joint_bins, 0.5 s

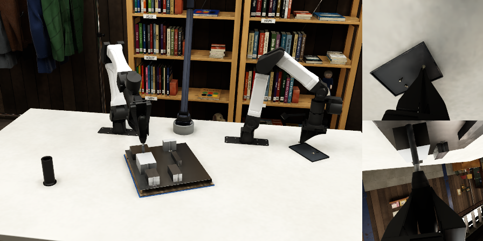R joints 31 -21 137 0 90 0, 379 -107 155, 77 47 -43, -52 86 0, 32. L joints -83 5 118 56 89 -1, 91 537 37, 2 0 -100, -99 14 -2, 1. Camera 1689 209 791, -91 -12 -40, -14 99 2

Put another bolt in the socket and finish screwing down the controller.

128 126 122 136 128 129 76 169 137 97 149 111 155 0
